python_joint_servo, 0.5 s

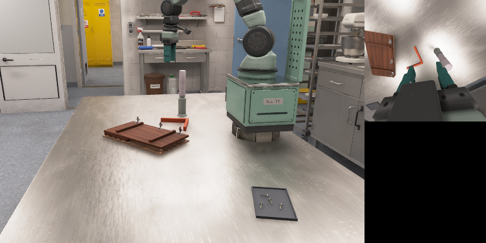R joints 29 19 -12 116 7 42 -18, 325 -292 289, 4 -2 -100, -45 -89 0, 56. Camera 513 1210 443, -16 -94 -29, -99 16 0
arm.servo_j([0.505, 0.331, -0.211, 2.033, 0.116, 0.741, -0.317])
arm.gripper.move(0.056)

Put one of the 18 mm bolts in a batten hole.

arm.servo_j([0.346, 0.324, -0.082, 2.029, 0.113, 0.646, -0.320])
